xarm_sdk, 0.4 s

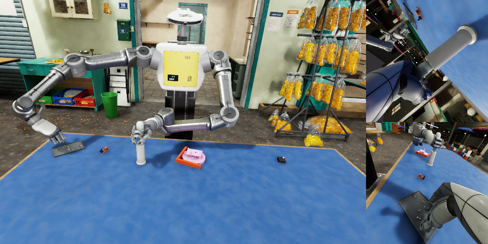R 494 -611 47, -30 8 -95, 37 93 -3, 0, tips 18 39 122, 19 63 124, 7 46 80, -11 44 71. L 629 -158 158, 100 1 -6, 0 99 13, 0, tips 18 -48 132, 18 -66 134, 7 -43 80, -10 -38 75. Base. Camera 1391 39 628, -90 -1 -43, -3 100 5
right.set_servo_cartesian([493.6, -610.5, 47.2, -177.9, -17.8, 157.6])
right.set_gripper_position(0)
right.move_thumb(17.7, 38.5, 122.5)
right.move_index(19.0, 62.6, 123.8)
right.move_middle(6.6, 46.4, 80.1)
right.move_ring(-10.5, 43.8, 71.4)
left.set_servo_cartesian([629.4, -158.0, 157.8, 115.4, 81.7, 115.5])
left.set_gripper_position(0)
left.move_thumb(18.4, -48.5, 132.3)
left.move_index(17.5, -66.3, 133.6)
left.move_middle(6.9, -42.7, 80.2)
left.move_ring(-9.8, -38.3, 75.3)
base.move(0.0, 0.0, 0.0)

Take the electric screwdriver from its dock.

right.set_servo_cartesian([492.9, -610.8, 47.6, -177.9, -17.8, 157.5])
right.move_thumb(17.9, 38.3, 122.6)
right.move_index(19.0, 62.5, 123.9)
right.move_middle(6.6, 46.6, 80.3)
right.move_ring(-10.5, 43.7, 71.4)
left.set_servo_cartesian([629.5, -157.9, 200.1, 115.7, 81.6, 115.7])
left.set_gripper_position(1)
left.move_thumb(17.4, -49.5, 132.3)
left.move_index(16.9, -66.8, 134.1)
left.move_middle(6.9, -42.8, 75.2)
left.move_ring(-10.8, -41.4, 68.4)
